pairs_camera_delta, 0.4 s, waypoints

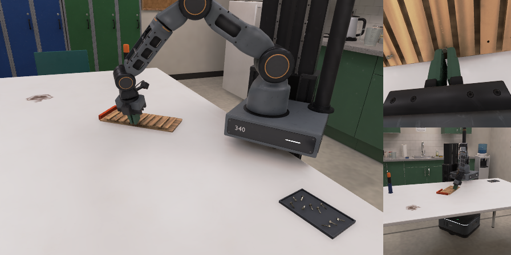R -220 -34 1118, 6 73 68, 96 14 -24, 6. Base. Camera 469, 3 -91 -41

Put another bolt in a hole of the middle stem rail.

position x=+0 y=+3 z=+1 grip=-6 | base forward=+0 left=+0 turn_left=+0.0
